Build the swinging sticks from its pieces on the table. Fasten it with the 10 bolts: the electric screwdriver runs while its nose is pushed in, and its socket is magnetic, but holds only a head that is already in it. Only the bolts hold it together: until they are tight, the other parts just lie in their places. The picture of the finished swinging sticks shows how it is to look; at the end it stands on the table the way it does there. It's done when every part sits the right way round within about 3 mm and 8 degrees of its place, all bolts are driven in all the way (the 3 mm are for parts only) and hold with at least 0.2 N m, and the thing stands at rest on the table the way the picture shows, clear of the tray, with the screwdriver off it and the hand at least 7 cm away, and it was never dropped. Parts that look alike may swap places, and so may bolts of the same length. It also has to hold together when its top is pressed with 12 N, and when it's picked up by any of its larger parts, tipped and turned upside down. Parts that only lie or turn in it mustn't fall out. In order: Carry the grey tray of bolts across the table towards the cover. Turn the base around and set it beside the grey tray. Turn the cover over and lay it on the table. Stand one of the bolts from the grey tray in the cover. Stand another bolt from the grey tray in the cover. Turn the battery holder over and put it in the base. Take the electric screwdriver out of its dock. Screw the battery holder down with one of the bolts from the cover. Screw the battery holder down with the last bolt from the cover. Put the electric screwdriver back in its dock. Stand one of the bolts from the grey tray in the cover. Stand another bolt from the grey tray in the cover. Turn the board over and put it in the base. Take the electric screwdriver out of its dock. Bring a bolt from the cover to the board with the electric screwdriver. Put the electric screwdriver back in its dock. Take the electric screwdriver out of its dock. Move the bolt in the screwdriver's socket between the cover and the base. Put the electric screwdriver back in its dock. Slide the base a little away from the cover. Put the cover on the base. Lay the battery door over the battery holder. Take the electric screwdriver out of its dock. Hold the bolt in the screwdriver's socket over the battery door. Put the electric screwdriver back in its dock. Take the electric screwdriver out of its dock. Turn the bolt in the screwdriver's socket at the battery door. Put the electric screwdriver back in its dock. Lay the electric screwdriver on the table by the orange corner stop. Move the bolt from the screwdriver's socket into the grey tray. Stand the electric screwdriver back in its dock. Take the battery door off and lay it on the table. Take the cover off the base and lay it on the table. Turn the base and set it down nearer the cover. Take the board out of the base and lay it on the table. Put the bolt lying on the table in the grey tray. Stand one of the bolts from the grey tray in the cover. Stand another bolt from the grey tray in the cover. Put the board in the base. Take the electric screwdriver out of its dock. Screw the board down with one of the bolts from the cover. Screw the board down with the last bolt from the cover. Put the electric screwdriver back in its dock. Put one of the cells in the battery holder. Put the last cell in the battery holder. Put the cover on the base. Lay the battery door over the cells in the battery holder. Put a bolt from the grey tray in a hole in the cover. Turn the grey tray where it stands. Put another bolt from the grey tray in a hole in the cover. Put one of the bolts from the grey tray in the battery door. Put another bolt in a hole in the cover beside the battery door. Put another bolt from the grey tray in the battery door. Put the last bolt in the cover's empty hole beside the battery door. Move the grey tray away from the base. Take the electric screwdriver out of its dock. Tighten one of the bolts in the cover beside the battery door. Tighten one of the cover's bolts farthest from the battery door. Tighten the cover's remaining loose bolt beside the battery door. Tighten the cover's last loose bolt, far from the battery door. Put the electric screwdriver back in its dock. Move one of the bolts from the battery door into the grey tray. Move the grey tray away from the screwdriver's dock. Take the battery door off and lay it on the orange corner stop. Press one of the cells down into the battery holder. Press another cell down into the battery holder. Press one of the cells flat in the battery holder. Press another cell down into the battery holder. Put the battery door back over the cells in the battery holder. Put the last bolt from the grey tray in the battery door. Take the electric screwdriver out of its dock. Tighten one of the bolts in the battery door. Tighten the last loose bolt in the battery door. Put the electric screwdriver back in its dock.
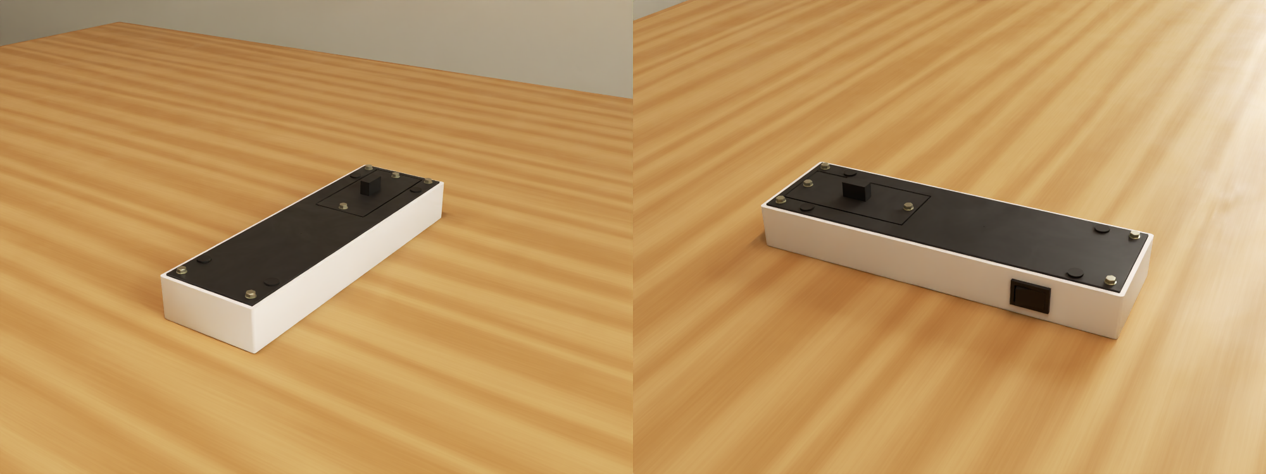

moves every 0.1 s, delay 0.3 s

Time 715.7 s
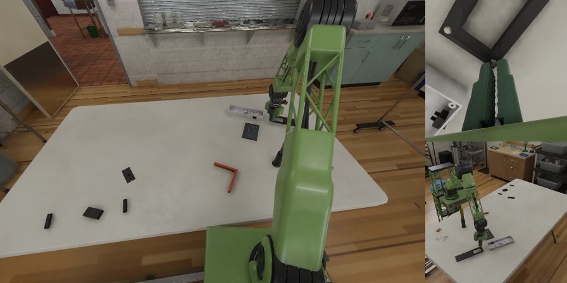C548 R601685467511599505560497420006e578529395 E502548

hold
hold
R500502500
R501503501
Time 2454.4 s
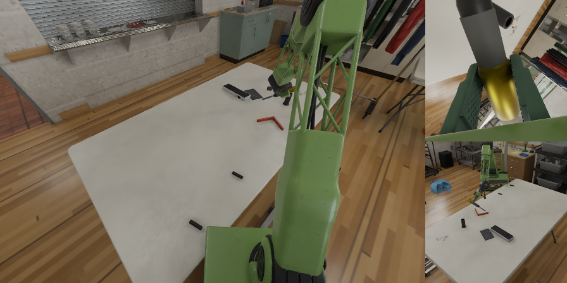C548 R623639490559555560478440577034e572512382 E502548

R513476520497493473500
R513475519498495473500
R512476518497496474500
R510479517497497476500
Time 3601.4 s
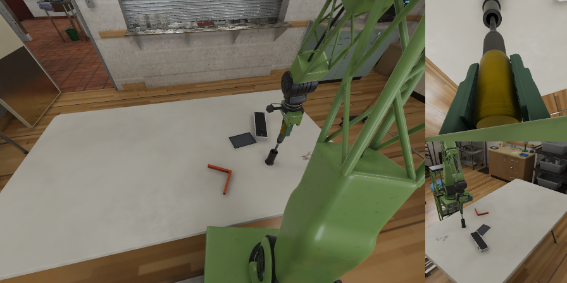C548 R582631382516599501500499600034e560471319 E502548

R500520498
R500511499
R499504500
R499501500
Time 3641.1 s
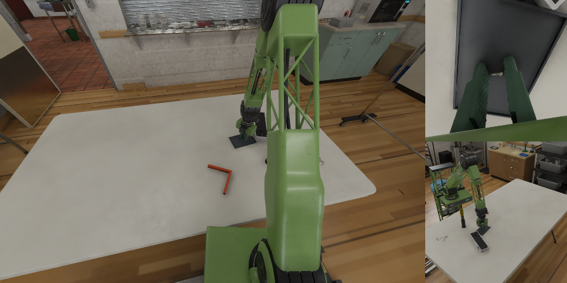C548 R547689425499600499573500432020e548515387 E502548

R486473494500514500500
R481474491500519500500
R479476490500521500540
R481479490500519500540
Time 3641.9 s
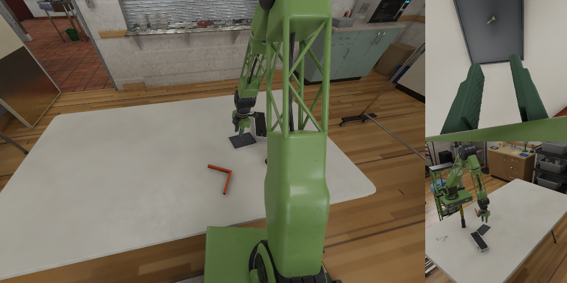C548 R536669420498600500543501410040e541501371 E502548

R498498500500501500528
hold
hold
hold
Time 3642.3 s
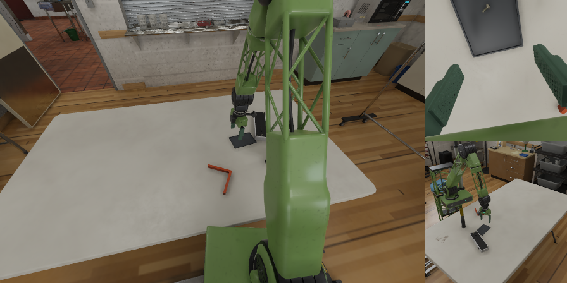C548 R533666419498600500534500406097e538498368 E502548

hold
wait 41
R504505502
R511513504
R518520507
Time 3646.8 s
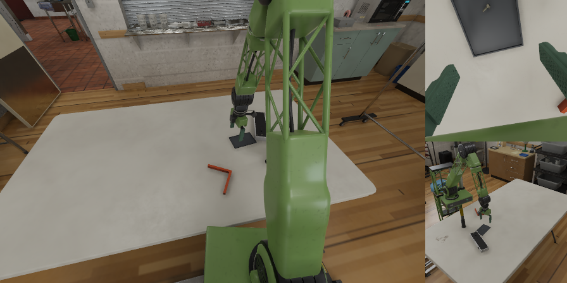C548 R533666419498600500534500406104e538498368 E502548

R523523508
R522523508
R518521506
R511516505
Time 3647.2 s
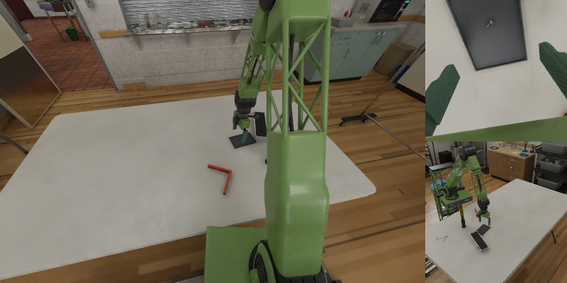C548 R539672421498600500534500406104e541502372 E502548

R506512503
R501510501
R500510501
R499509500
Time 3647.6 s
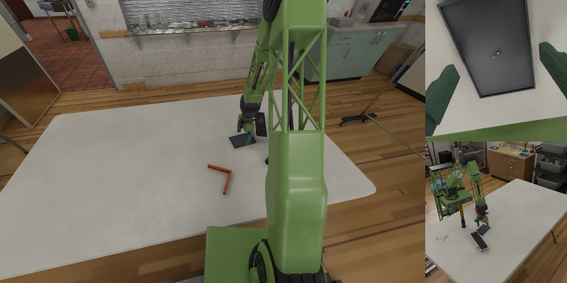C548 R546681424498600500534500406104e546508380 E502548

R500507500
hold
R500501500
R500500499500500500484
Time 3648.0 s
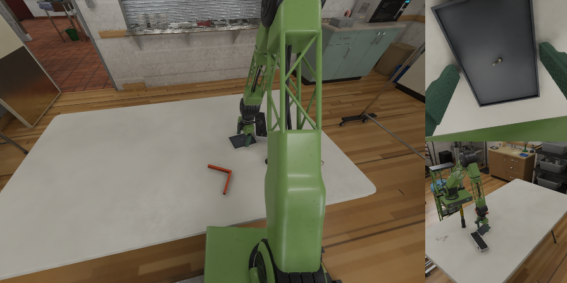C548 R546685424498600500534500406104e547512384 E502548

hold
hold
hold
hold
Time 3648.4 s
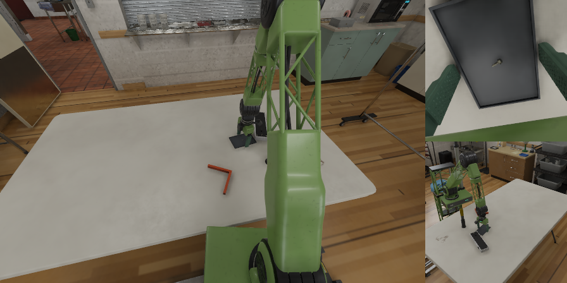C548 R546686424498600500534500406096e547512384 E502548

hold
hold
hold
hold
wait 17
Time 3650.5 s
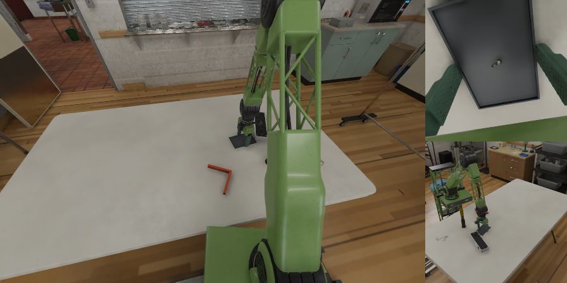C548 R546686424498600500534500406096e547512384 E502548

hold
hold
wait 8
R499500501
R497498501
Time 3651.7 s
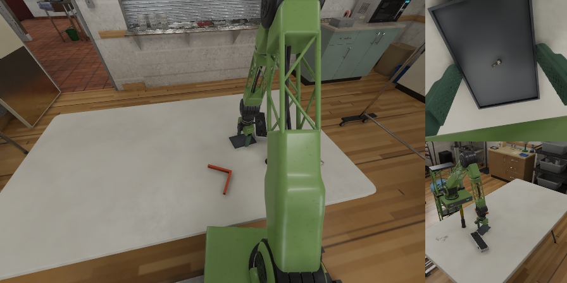C548 R546686424498600500534500406096e547512384 E502548

R493496502
R489491506
R486486510
R480484516
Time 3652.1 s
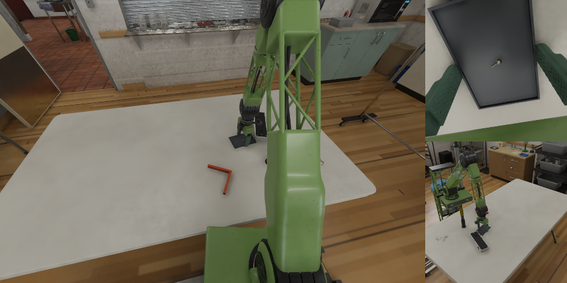C548 R546686424499600499534500406096e546512384 E502548

R474488521
R470495527
R471500529
R476501524500500501500
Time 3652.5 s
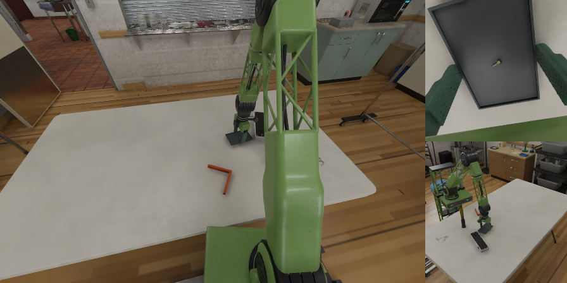C548 R539681428498600499534500406096e542511383 E502548

R483502516
R491506508
R497508502
R500506500
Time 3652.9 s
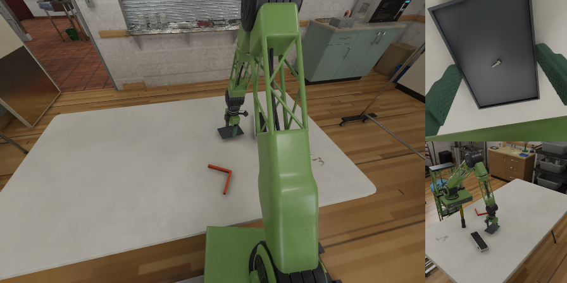C548 R527681440498600499534500406096e534515386 E502548

R500503500
hold
hold
hold
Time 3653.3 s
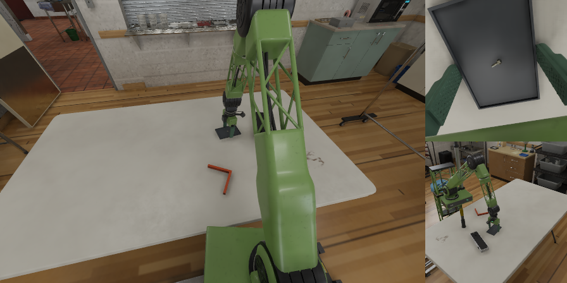C548 R524685442497600499534500406096e532518389 E502548

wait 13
R500499500
hold
hold
hold
hold
hold
hold
hold
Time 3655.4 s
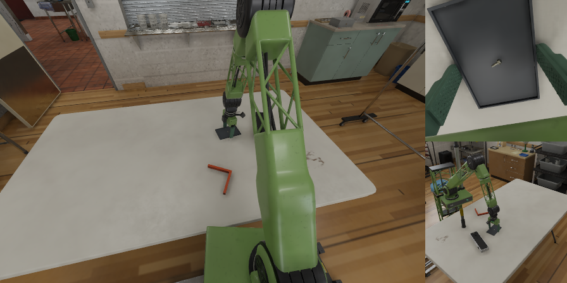C548 R524686442497600499534500406096e532519389 E502548

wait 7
R500499500500500500514
R500501500500500500505
hold
R500494500
R500481499
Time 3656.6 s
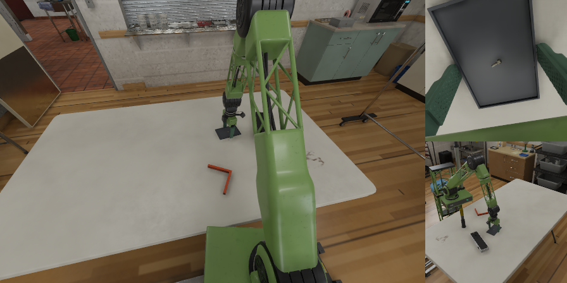C548 R524686442497600499534500406104e532519389 E502548

R504472499500498500500
R510469499500494500500
R521476497500487500500
R532486494500480500483
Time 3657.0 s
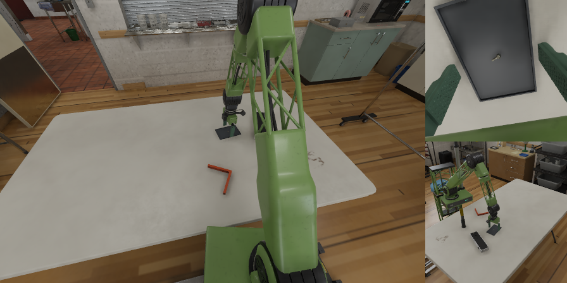C548 R524680442497600499534500406101e532516387 E502548

R540493494500476500500
R542493493500475500476
R542493492500474500500
R542493491500474500493
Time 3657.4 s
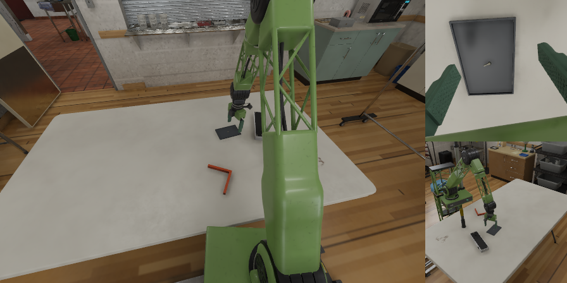C548 R535671440498600499556500417093e539509380 E502548

R543493492500474499500
R543494494500474499492
R540495495500476500500
R536495495499478500500
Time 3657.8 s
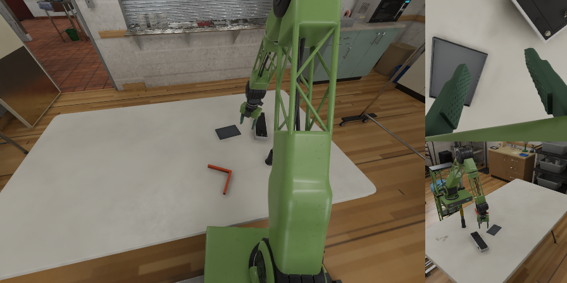C548 R554668436498600499584501445069e551505377 E502548

R528496496499483499500
R519498497500488499500
R511499498500493500500
R505500499500497500500
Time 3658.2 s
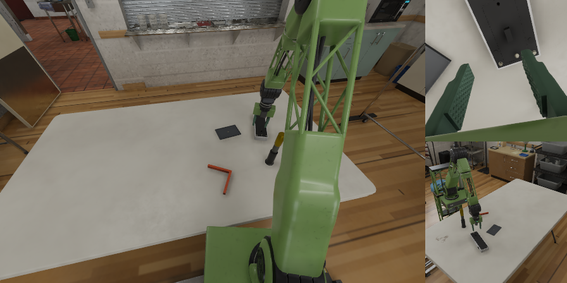C548 R571666434499600498598500478060e563503374 E502548

hold
R500500500
hold
hold
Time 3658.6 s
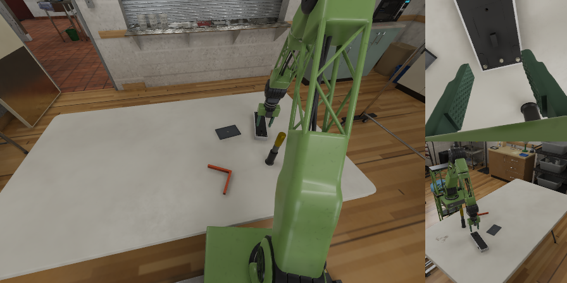C548 R576666433500600498599500488060e566503373 E502548

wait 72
R500503501500500500479
R501512504
R502520508500500500465
R502521509
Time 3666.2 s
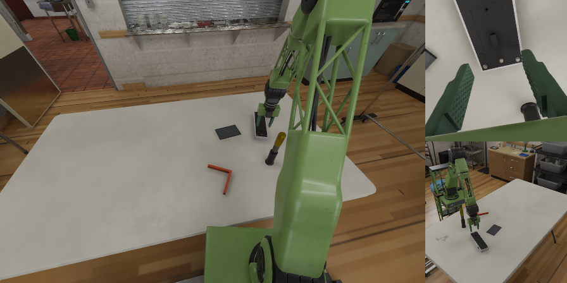C548 R576666433500600498599500487060e566503373 E502548

R501519506501500500487
R501516503
R500512500
R500506500
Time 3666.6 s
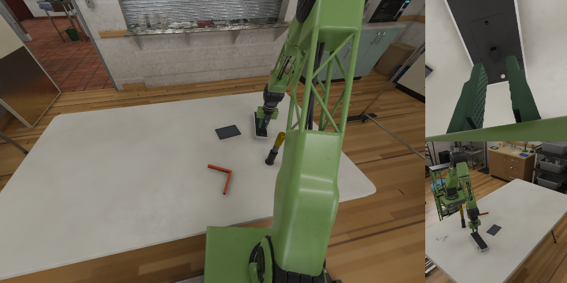C548 R576674436500600498599500487020e567509379 E502548

R500502500
hold
hold
hold
